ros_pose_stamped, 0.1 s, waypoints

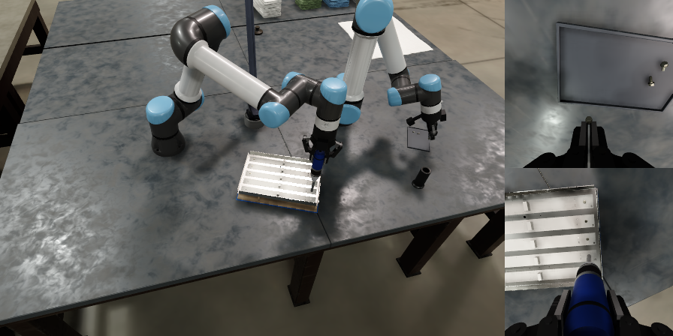R 495 103 229, 1 -1 -100, 50 86 0, 38. L 348 718 67, 15 35 -92, -92 40 0, 2. Camera 1227 -321 1076, -65 16 -74, 24 97 0
right_pose: {position: {x: 0.4947, y: 0.1030, z: 0.2286}, orientation: {x: 0.260, y: 0.966, z: -0.004, w: 0.006}}
right_gripper: {position: 0.0377}
left_pose: {position: {x: 0.3484, y: 0.7184, z: 0.0672}, orientation: {x: -0.537, y: 0.821, z: 0.106, w: 0.163}}
left_gripper: {position: 0.0017}

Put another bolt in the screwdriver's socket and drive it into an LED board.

right_pose: {position: {x: 0.4947, y: 0.1032, z: 0.2273}, orientation: {x: 0.260, y: 0.965, z: -0.003, w: 0.005}}
right_gripper: {position: 0.0003}
left_pose: {position: {x: 0.3493, y: 0.7171, z: 0.0824}, orientation: {x: -0.538, y: 0.821, z: 0.104, w: 0.161}}
left_gripper: {position: 0.0000}
